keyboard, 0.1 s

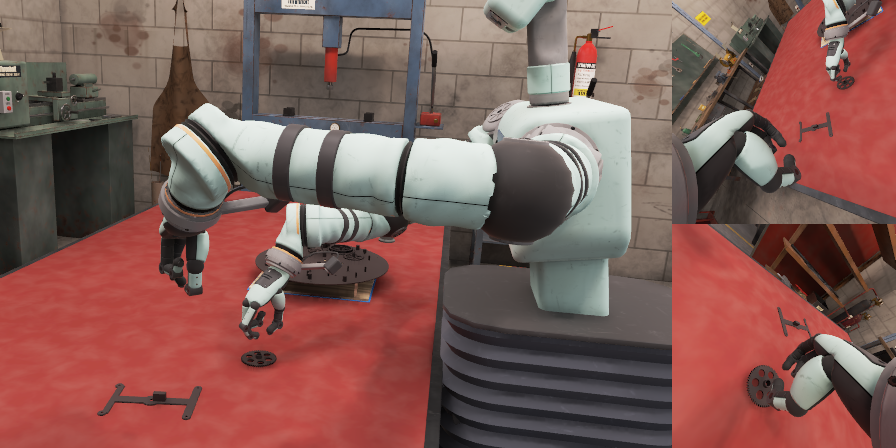R -100 457 1001, 0 100 1, -71 1 -71, 8, tips 15 25 91, 15 54 92, 5 37 62. L -161 269 701, 0 100 -1, 57 0 -82, 7, tips 14 -25 90, 15 -53 91, 5 -37 62. Base. Camera 501, 1 25 97, 100 -5 0

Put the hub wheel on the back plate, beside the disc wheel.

R> a1 f6 s1 x1 L> x1
